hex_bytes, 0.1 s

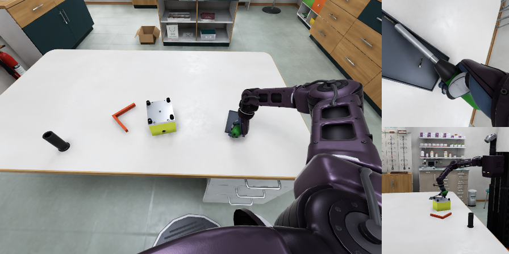R 190 605 411, -62 78 9, 62 55 -55, 0, tips 12 38 99, 17 36 103, 5 27 99, -10 38 102, -25 41 91. Base. Head -18 54. Camera 1391, 0 81 59, 100 0 0

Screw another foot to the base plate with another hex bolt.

8078107EC7F47E67DFFFF800800800800800800800800800800800800800800800800800800800800
